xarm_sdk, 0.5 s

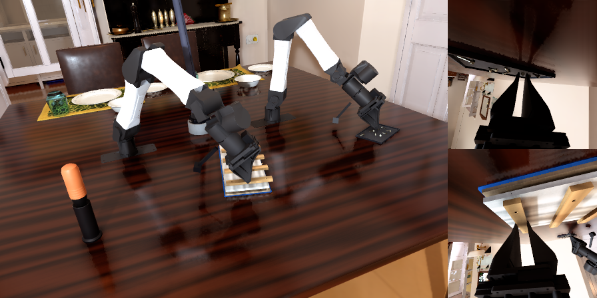R 466 -8 34, 19 57 -80, -95 32 0, 18. L 340 582 16, 56 50 -66, -65 76 2, 12. Camera 1188 -324 542, -84 29 -46, 36 93 -7
right.set_servo_cartesian([465.6, -8.5, 34.4, -179.8, 37.2, -108.3])
right.set_gripper_position(201)
left.set_servo_cartesian([339.8, 582.3, 16.4, 177.8, 48.4, -140.9])
left.set_gripper_position(135)

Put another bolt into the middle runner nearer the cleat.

right.set_servo_cartesian([464.7, -9.8, 45.5, -180.1, 36.0, -107.5])
right.set_gripper_position(87)
left.set_servo_cartesian([340.1, 582.1, 16.5, 177.9, 48.4, -140.9])
left.set_gripper_position(0)
